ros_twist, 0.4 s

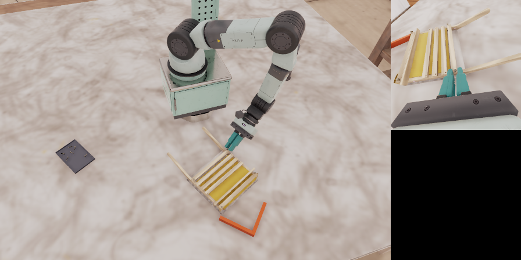R 296 59 45, 34 -70 -63, -90 -43 0, 10. Camera 901 -280 1010, -59 19 -78, 30 95 0

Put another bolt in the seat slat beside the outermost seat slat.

twist: {linear: {x: -0.007, y: 0.014, z: 0.047}, angular: {x: 0.00, y: 0.00, z: 0.00}}
gripper: {position: 0.015}
